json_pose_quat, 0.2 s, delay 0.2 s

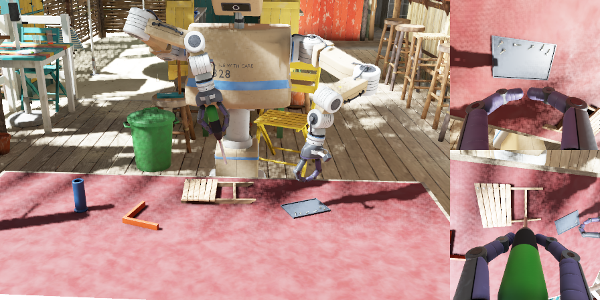R 345 -64 266, 0 23 -97, 0 97 23, 28, tips 0 -22 146, 0 22 146. L 391 251 93, 4 -15 -99, 56 -82 15, 5, tips 0 11 130, 0 -10 131. Base. Camera 1936 49 828, -93 -5 -37, -5 100 0
{"right": {"position": [0.345, -0.064, 0.266], "rotation": [0.000, -0.001, -0.993, -0.118], "gripper": 0.028, "thumb": [0.000, -0.022, 0.146], "index": [0.000, 0.022, 0.146]}, "left": {"position": [0.391, 0.251, 0.093], "rotation": [0.079, 0.953, 0.294, -0.004], "gripper": 0.005, "thumb": [0.000, 0.011, 0.130], "index": [0.000, -0.010, 0.131]}, "base": [0.000, 0.000, 0.000]}

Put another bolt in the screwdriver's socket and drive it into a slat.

{"right": {"position": [0.345, -0.064, 0.267], "gripper": 0.013, "thumb": [0.000, 0.005, 0.133], "index": [0.000, -0.018, 0.123]}, "left": {"position": [0.403, 0.292, 0.064], "rotation": [-0.022, 0.997, -0.071, 0.016], "index": [0.000, -0.011, 0.131]}}
